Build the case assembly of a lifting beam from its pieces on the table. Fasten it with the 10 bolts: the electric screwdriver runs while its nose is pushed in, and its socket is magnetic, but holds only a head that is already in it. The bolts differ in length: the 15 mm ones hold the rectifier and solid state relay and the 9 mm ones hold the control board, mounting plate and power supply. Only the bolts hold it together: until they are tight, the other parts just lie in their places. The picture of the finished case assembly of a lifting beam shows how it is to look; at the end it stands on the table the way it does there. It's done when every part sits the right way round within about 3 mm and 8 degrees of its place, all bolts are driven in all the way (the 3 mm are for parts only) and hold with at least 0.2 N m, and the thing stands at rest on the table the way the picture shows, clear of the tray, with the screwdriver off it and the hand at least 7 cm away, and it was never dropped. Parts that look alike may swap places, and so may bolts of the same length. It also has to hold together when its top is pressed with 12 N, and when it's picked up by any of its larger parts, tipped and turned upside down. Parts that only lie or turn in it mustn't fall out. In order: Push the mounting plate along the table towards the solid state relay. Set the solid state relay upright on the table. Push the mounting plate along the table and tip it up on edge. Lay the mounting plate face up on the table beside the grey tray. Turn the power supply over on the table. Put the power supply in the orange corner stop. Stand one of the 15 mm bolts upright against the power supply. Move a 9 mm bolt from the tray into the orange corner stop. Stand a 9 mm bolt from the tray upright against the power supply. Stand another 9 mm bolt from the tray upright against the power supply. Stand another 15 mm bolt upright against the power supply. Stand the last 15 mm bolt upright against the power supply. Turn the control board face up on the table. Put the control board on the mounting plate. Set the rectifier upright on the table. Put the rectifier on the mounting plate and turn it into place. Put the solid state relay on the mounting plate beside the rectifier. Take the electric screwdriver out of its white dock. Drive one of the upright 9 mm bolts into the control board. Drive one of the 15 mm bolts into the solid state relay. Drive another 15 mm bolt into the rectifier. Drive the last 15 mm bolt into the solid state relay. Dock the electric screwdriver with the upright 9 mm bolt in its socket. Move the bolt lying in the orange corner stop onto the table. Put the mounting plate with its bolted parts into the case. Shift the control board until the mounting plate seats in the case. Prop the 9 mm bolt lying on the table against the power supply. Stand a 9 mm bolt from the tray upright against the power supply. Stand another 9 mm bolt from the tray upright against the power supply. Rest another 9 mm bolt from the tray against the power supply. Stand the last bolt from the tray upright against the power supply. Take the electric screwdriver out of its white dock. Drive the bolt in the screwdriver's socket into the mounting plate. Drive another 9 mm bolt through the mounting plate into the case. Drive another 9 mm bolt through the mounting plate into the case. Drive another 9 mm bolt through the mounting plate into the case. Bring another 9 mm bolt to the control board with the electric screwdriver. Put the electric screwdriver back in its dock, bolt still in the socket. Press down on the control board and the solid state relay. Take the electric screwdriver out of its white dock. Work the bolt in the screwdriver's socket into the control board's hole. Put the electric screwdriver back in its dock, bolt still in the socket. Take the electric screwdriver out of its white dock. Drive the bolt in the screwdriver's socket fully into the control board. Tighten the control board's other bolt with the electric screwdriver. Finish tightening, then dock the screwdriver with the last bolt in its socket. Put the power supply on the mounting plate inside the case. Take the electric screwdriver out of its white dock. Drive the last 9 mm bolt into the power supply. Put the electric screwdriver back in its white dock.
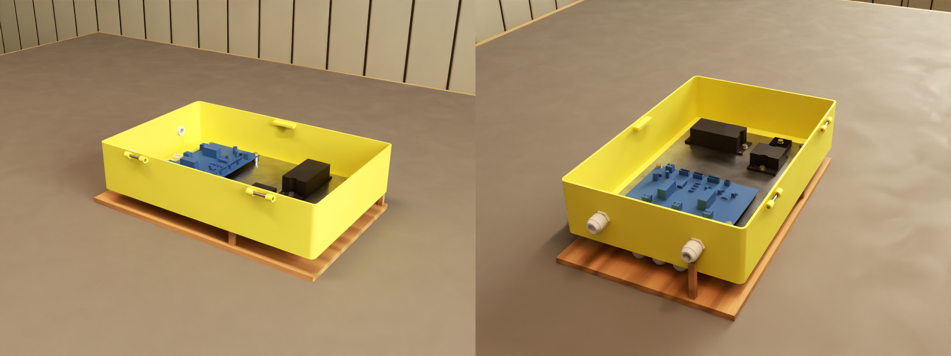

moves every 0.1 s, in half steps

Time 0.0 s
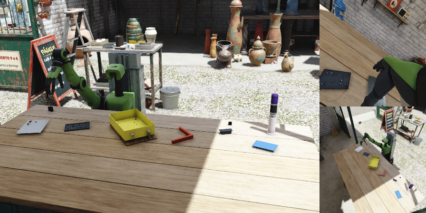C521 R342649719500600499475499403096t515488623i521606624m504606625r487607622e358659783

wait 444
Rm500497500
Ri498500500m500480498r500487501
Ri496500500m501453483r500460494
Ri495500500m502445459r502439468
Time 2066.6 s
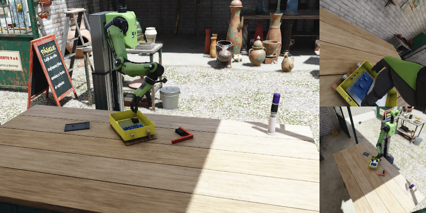C521 R474661671496599512421505438084t516496625i523594627m506597625r490540566e442618733

R570468513511466490500t499511500m500490500
R571474515509464491500t499502499i500501499m500495500
R571478515509464491500t500503500i500498500m500497500
R572480517506464490500t500502500i500497500
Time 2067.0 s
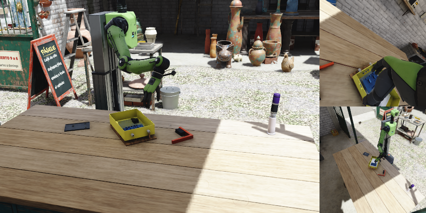C521 R488656674499598518440514421073t515502625i523591626m506590625r490540566e448617735

R569482516505464491500
R570484518505464491500t500507500i500499500m500496500
R572484517505464491500t501517499i500495500m500491499r500500497
R573486519503464492500t501524498i499490500m500488498
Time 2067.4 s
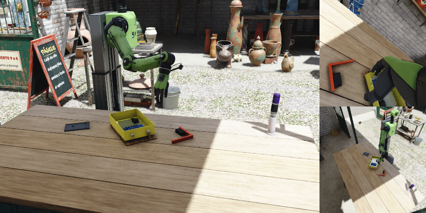C521 R503653678499598521463519409056t516515624i523587626m506584625r490540564e455616737

R571488519503464492500t500494500i500501500m500503500r500500501
R569488520501464493500
R568488521499464494500i501506499
R568490521498464492500
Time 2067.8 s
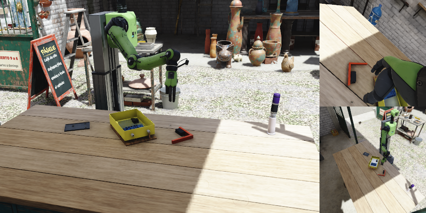C521 R517650683498598521489521403068t515506625i524589625m506589625r490540566e461616740

R569490520497462493500
R569490520497462493500
R568492521495464494500
R567492524493464494500
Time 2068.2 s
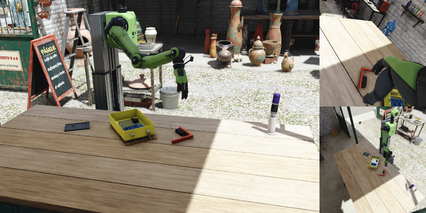C521 R530649687497598518516518403069t515505625i524589625m506589625r490540566e468615743

R564492523492464493500
R565492525490464494500
R565494525490464494500
R563496526490466494500
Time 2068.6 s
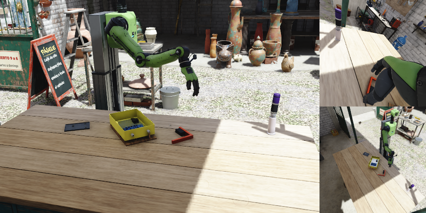C521 R543647692497599511542511410069t515505625i524589625m506589625r490540566e473614747

R560496525488468494500
R555496523488470494500
R550496521489472496500
R542498518489476496500
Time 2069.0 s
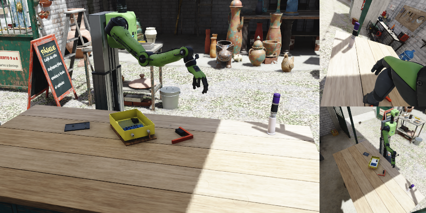C521 R554646696499600502560503420069t515505625i524589625m506589625r490540566e477613751

R534498515491482495500
R520500510494488496500
R511500504
R504500503
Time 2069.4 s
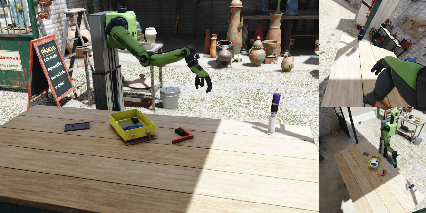C521 R558646698501600499566498425069t515505625i524589625m506589625r490540566e479614753

hold
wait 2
R497500499 B500500496
R488500488498504501500 B500500483
R464500466497510504500 B500500464
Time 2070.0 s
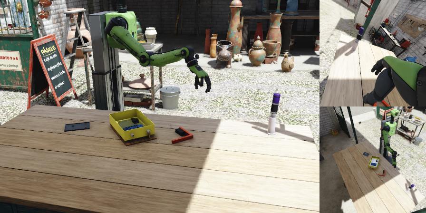C521 R555646695501600498564498423069t515505625i524589625m506589625r490540566e477614752

R437500446497516504500 B500500449
R430500445497518504500 B500500442
R447500463496512502500 B500500445
R485500492498504501500 B500500458
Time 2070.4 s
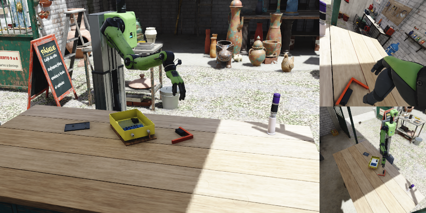C521 R517647668498600497542498409069t515505625i524589625m506589625r490540566e455615741

R529498519502494499500 B500500478
R567498539503486496500
R578498543503482496500
R558500534501486497500
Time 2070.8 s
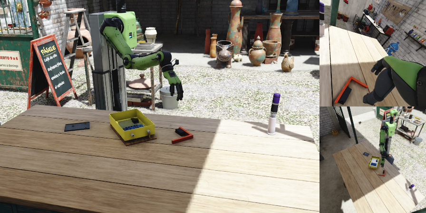C521 R518646669500600498544498410069t515505625i524589625m506589625r490540566e456614742

R531498519501492497500
R511502508
hold
R503500501
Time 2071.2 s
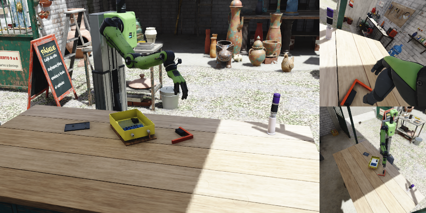C521 R524646673501600499549498413069t515505625i524589625m506589625r490540566e458614743

hold
hold
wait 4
R500504500
R500514500e500514500
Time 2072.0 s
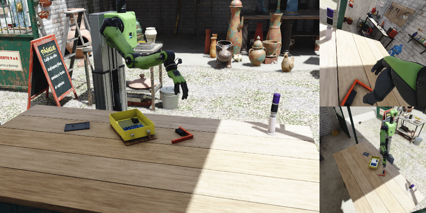C521 R524647673501600499549498413069t515505625i524589625m506589625r490540566e458614743

R500528500e500530500
R500540500e500542500
R500546500e500550500
R500556500e500558500
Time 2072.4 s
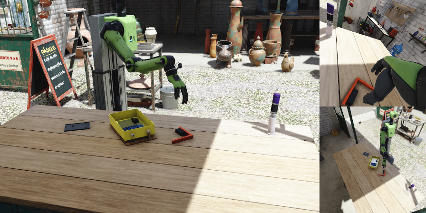C521 R524654673501600499549498413069t515505625i524589625m506589625r490540566e458621743

R500564500e500566500
R500570500e502576499
R500574500e504584498
R502574499e505590496
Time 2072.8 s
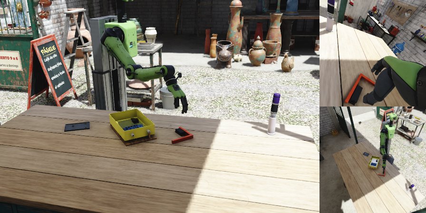C521 R524669673501600498549498413069t515505625i524589625m506589625r490540566e457633744

R502570499e506594495
R502568499e507598492
R502562499e509598491
R502554499e510596489
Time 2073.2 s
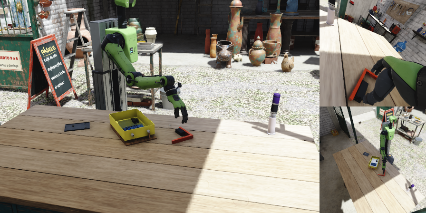C521 R524683673502600498549497413069t515505625i524589625m506589625r490540566e457645745

R504542498e512588488
R503530496e514578487
R503518496e512562488
Re510546489
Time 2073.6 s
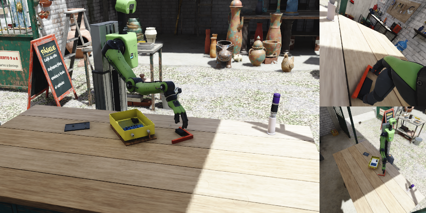C521 R524690673502600498549497413069t515505625i524589625m506589625r490540566e457654744

Re509532491
hold
hold
hold
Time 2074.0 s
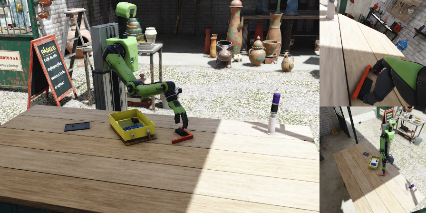C521 R524690673501600499549498413069t515505625i524589625m506589625r490540566e458657743

hold
hold
hold
R497500499
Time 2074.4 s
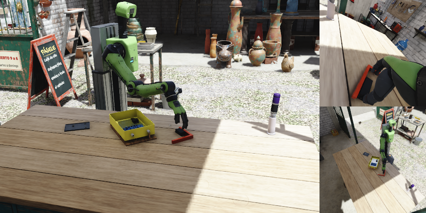C521 R524690673501600499549498413069t515505625i524589625m506589625r490540566e458657743

hold
R497500499
hold
hold
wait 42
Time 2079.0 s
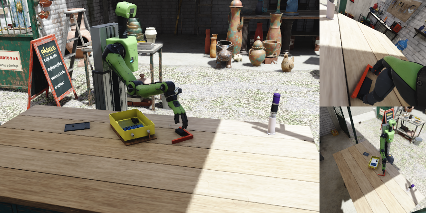C521 R524690673501600498548498413069t515505625i524589625m506589625r490540566e458657743

R500506500
R500518500
R500526500
R500528500
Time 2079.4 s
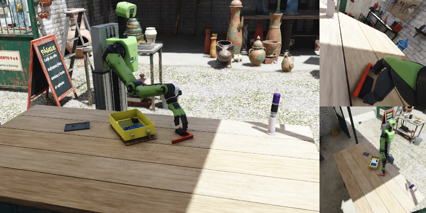C521 R524694673501600499549498413069t515505625i524589625m506589625r490540566e458658743

R500526500
R500524500
R500518500
R500514500
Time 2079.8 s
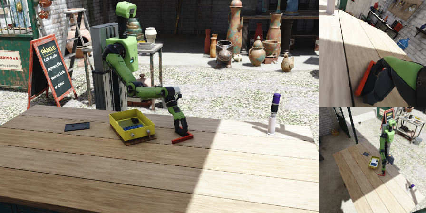C521 R524699673501600499549498413069t515505625i524589625m506589625r490540566e457659744

R501510502
R501508502
hold
R500502500
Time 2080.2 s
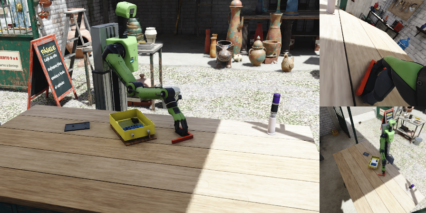C521 R524700673501600499549498413069t515505625i524589625m506589625r490540566e457659744

hold
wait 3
Rt500504500i500494500m500495500
hold
Rt500504500i500494500m500495500
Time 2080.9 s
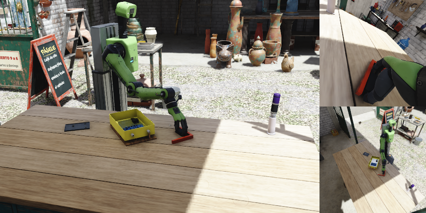C521 R524700673501600499549498413061t515508625i524584625m506584625r490540566e457659744

Rt500504500i500494500m500495500
Ri500494500m501495500
Rt500504500m501495500
Rt500504500i500501500m500495500
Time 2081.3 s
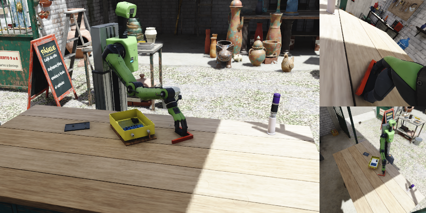C521 R524700673501600499549498413054t515511625i524579625m507579625r490540566e457659744

Rt500500499i499500500m500499500
Rt500508499i499496500m500497499r500500499
Rt500516498i499491499m500493498r500500497
Rt501522497i500489498m500490497
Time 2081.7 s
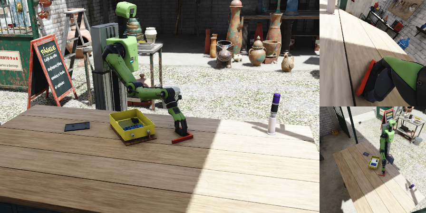C521 R524700673501600499549498413051t515513624i523578625m507578625r490540564e457659744

Ri500490499r500500497
Rt502522497i499488499m499488498r500500497
hold
Rr500500497
